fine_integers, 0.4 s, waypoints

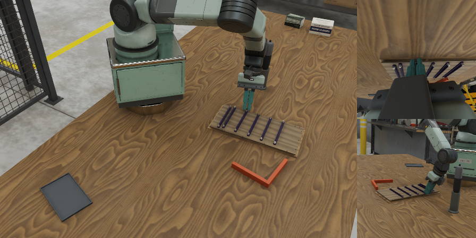R 165 357 31, 38 -18 -91, 44 90 1, 6. Camera 1068 -148 809, -74 19 -65, 24 97 1
16453,35654,3104,6126,26434,-1278,617

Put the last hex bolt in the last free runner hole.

16451,35645,3108,6134,26434,-1287,2117
